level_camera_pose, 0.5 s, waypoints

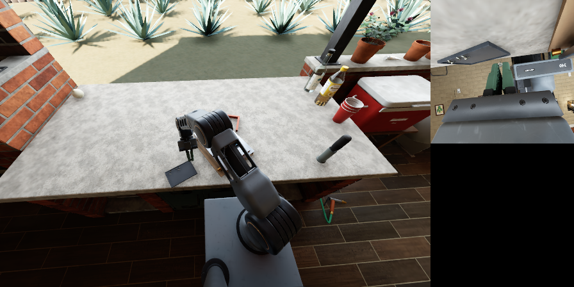R -130 663 382, 17 68 -72, 97 0 23, 6. Base. Head -4 54. Camera 716, 0 81 59, 100 0 0
R468666346517568428597500523006 B500500500 E500500

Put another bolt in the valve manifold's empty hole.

R474661362487592464594499465000 E499500
